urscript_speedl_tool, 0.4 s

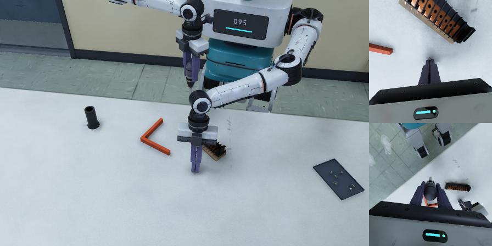R 26 760 1022, 0 100 0, 59 0 -81, 35. L 39 946 733, -4 97 -25, 99 0 -15, 3. Base. Camera 961, 0 70 71, 100 0 0

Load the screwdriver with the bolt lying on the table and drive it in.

speedl(in_tool([0.000, 0.000, 0.000, 0.00, 0.00, 0.00]), a=5) # right
rq_move(204) # right
speedl(in_tool([0.000, -0.001, -0.008, 0.00, 0.00, 0.00]), a=5) # left
rq_move(255) # left
set_base([0.000, 0.000, 0.000])
